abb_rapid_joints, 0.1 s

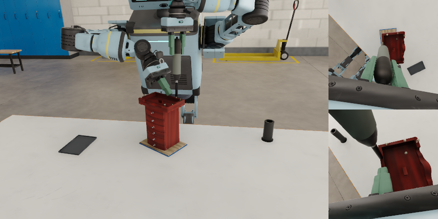R joints 124 21 -99 120 -118 51 -128, 437 76 221, 34 56 -76, 86 -51 0, 0. L joints 143 31 -88 101 -65 99 -68, 450 115 388, 3 -3 -100, 64 -76 5, 32. Torso joints 413. Base. Camera 1450 275 575, -90 -20 -38, -20 98 -4
T_ROB_R: MoveAbsJ [124.2,21.2,-99.5,120.0,-118.2,51.3,-127.9], vmax, fine, tool0;
T_ROB_R: g_MoveTo 0.0;
T_ROB_L: MoveAbsJ [143.1,31.2,-87.9,100.6,-65.2,98.8,-67.8], vmax, fine, tool0;
T_ROB_L: g_MoveTo 31.7;
Set_torso [413.2];
Set_base [0.0,0.0,0.0];

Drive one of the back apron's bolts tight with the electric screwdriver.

T_ROB_R: MoveAbsJ [124.0,20.9,-99.7,119.7,-117.9,51.5,-128.1], vmax, fine, tool0;
T_ROB_L: MoveAbsJ [142.7,31.3,-88.2,100.8,-65.5,98.6,-67.9], vmax, fine, tool0;
T_ROB_L: g_MoveTo 21.8;
Set_base [-0.1,0.0,0.0];
